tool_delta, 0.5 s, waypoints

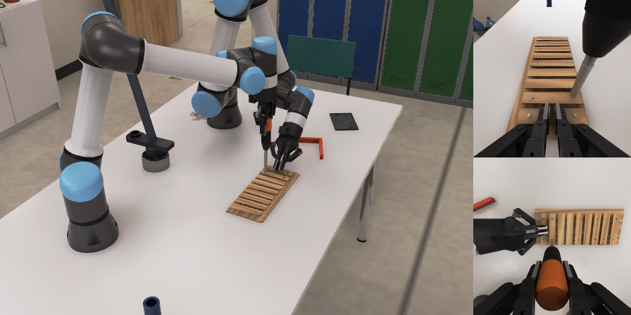R 84 809 1535, 2 100 0, -47 1 -88, 33. L 136 973 1554, -36 64 -68, -88 0 47, 8. Camera 1013, -1 52 85, 100 2 0

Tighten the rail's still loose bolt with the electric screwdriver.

R500501508500500500482 L495501504500498500501
